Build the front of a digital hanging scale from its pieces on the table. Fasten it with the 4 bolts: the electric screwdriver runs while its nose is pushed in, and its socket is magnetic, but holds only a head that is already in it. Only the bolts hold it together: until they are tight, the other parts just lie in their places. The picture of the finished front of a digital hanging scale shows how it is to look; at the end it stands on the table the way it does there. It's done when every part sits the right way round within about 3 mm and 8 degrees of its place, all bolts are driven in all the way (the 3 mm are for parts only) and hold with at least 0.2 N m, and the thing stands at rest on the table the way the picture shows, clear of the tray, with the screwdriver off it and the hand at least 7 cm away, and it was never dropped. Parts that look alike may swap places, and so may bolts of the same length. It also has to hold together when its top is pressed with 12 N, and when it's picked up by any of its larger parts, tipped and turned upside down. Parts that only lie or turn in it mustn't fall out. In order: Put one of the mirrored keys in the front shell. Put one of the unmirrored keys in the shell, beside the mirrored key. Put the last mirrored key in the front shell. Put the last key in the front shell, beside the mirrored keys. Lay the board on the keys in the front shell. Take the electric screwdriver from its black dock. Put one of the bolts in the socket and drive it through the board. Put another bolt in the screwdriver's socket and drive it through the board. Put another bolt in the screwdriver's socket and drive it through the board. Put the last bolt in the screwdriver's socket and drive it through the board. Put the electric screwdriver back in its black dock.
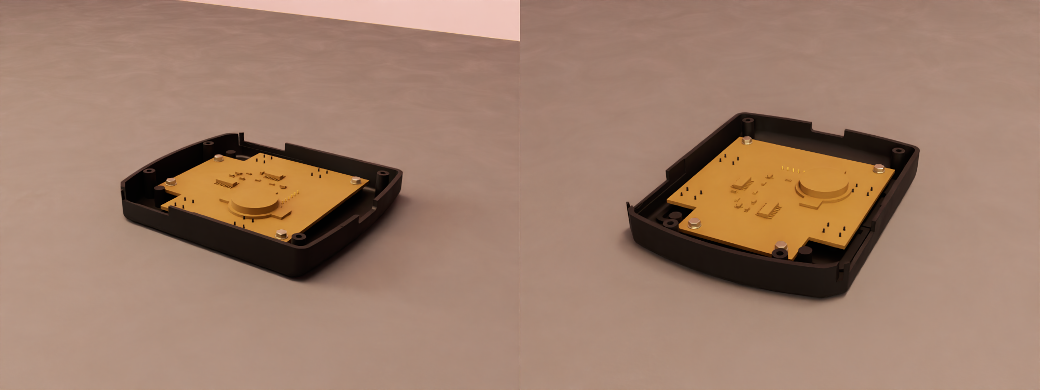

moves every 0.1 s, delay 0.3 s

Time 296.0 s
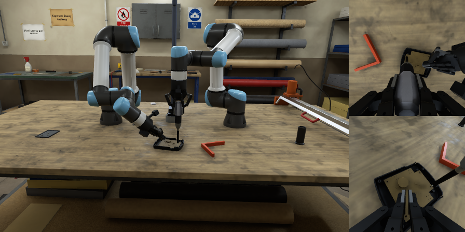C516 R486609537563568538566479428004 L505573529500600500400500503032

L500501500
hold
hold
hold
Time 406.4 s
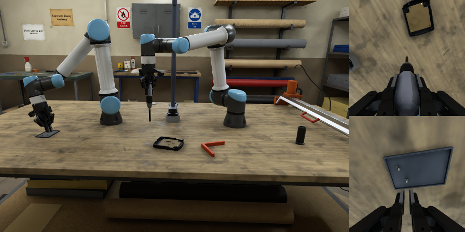C516 R321612568526596492528501596009 L465558573501600499448500415031

R500506501
R500505501
R500504500
R500503500
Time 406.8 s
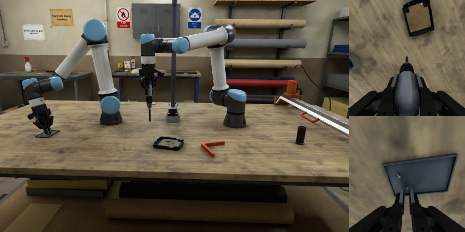C516 R319616568526596492527501596009 L465558573501600499448500415031

hold
R500501500500500500497
hold
hold
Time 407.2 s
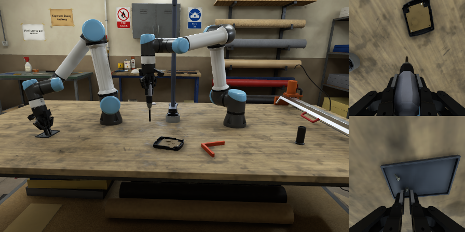C516 R319617568526596492527501596009 L465558573501600499448500415031

hold
hold
R501502500500500500497
hold
hold
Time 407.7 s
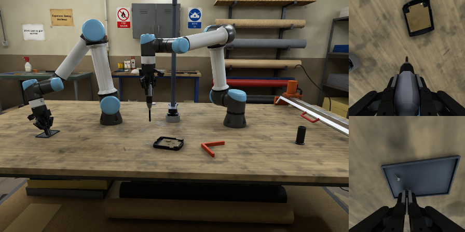C516 R319617568526596492527501596002 L465558573501600499448500415031

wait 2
R501501500
R501494500
R501486500
R500483500
R500486500
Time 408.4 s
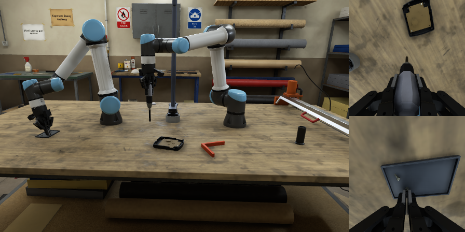C516 R319617568525596492527501596001 L465558573501600499448500415031

R500493500
hold
R500500500
hold
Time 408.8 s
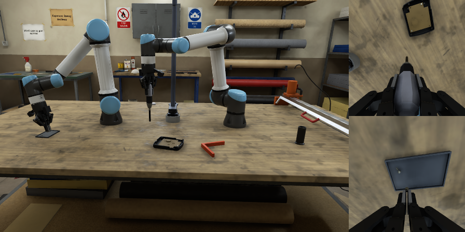C516 R320611568525596492527501596001 L465558573501600499448500415031

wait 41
R500499500 L499498499
R507495499501502499500 L492495492
R516492498502505497500 L484492484
R530494497505510494500 L482494480
R542497495508514491500 L483499481
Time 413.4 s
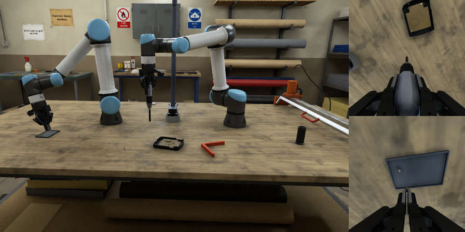C516 R320610568526596492527501596001 L465558573501600499448500415031

R547499492511516490500 L489507489500500501500
R550500489513517490500 L496513497
R551500487514517490500 L500509500
R549500485515517491500 L500502501
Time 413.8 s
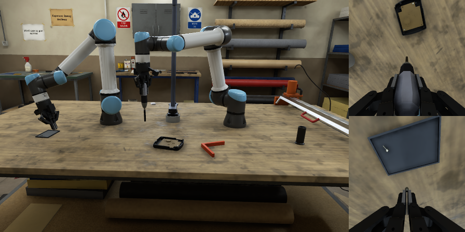C516 R332608567533594495540491591001 L458556566502600500448500415031

R548501483516516492500
R546502482516515493500
R548501482517514495500
R550499485518513496500
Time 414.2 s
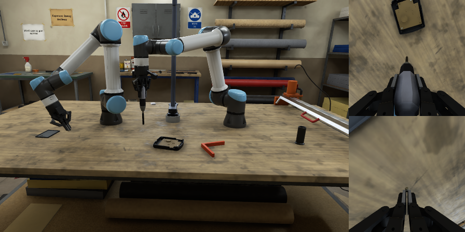C516 R354608562545589505559466573001 L457560565501600499448500415031

R551499488518513497500
R550500491518512498500
R551500496519512499500
R551500500520512501500
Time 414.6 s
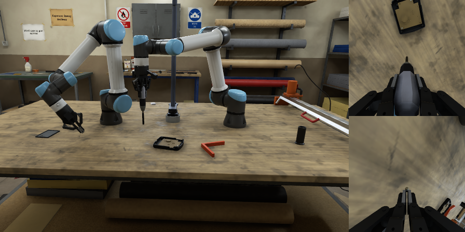C516 R376608555553583519569445547001 L457560565501600499448500415031

R550499504520511502500
R550499506521511503500
R550498508522511505500
R550498510524510506500
